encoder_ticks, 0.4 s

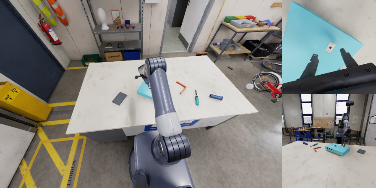R joints -6 69 57 -20 47 94, 680 12 108, 17 -24 -96, 96 27 10, 64. Torso joints 586. Base. Head -6 54. Camera 15 146 842, 58 -6 -81, -10 -99 0
1976,2828,2697,1818,2587,3120,64,586,0,0,2048,1981,2662

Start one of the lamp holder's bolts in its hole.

1952,2805,2787,1680,2466,3005,64,586,0,0,2048,1980,2662
